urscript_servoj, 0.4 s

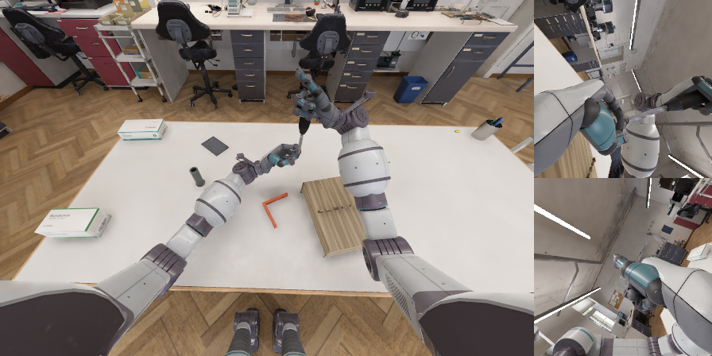R joints 36 17 -9 96 132 -86 30, 537 -74 488, -80 53 28, 58 79 18, 0, tips 86 116 98, 31 47 92, 7 37 75. L joints 31 16 -35 82 138 -53 -1, 596 -115 257, -47 -79 40, -87 50 -2, 0, tips 25 -50 133, 28 -65 135, 9 -56 79. Torso joints 553. Base. Camera 122 1 763, 59 1 -81, 2 -100 0
servoj([0.6250, 0.2993, -0.1598, 1.6835, 2.2995, -1.4954, 0.5280]) # right
rq_move(255) # right
set_thumb([0.086, 0.116, 0.098]) # right
set_index([0.031, 0.047, 0.092]) # right
set_middle([0.007, 0.037, 0.075]) # right
servoj([0.5365, 0.2718, -0.6053, 1.4235, 2.4044, -0.9292, -0.0159]) # left
rq_move(255) # left
set_thumb([0.025, -0.050, 0.133]) # left
set_index([0.028, -0.065, 0.135]) # left
set_middle([0.009, -0.056, 0.079]) # left
set_torso([0.553])
set_base([0.000, 0.000, 0.0000])

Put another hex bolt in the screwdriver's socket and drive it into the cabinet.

servoj([0.6271, 0.3003, -0.1611, 1.6829, 2.2980, -1.4997, 0.5247]) # right
set_thumb([0.083, 0.118, 0.099]) # right
set_index([0.031, 0.047, 0.087]) # right
set_middle([0.008, 0.041, 0.073]) # right
servoj([0.5302, 0.2778, -0.6142, 1.4445, 2.4206, -0.8944, -0.0154]) # left
set_thumb([0.025, -0.053, 0.131]) # left
set_index([0.028, -0.064, 0.134]) # left
set_middle([0.009, -0.055, 0.078]) # left
